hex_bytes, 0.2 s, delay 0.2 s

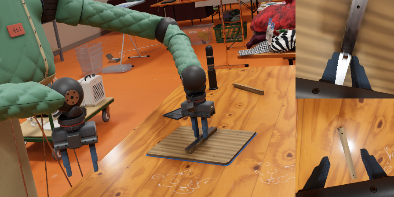R -252 486 1069, 0 100 0, 99 0 10, 60. L 100 598 1467, 1 100 0, -84 0 55, 24. Camera 635, -4 29 96, 99 15 0

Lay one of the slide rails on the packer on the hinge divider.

8007FF8008008008007487F37FD7698157FD7FF74B
